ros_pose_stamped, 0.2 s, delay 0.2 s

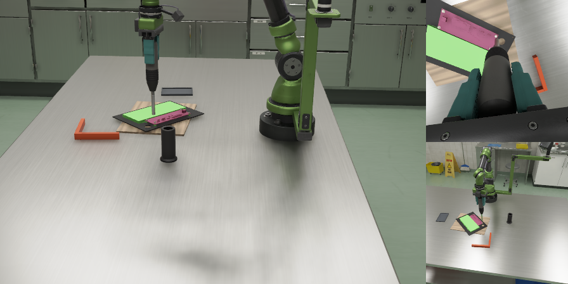R 412 11 227, 0 1 -100, 15 99 1, 37. Camera 156 1829 712, 4 -92 -38, -100 -4 1
pose: {position: {x: 0.4120, y: 0.0106, z: 0.2270}, orientation: {x: 0.075, y: 0.997, z: 0.004, w: 0.001}}
gripper: {position: 0.0373}

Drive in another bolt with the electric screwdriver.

pose: {position: {x: 0.4087, y: 0.0095, z: 0.2117}, orientation: {x: 0.076, y: 0.997, z: 0.004, w: 0.001}}
gripper: {position: 0.0283}
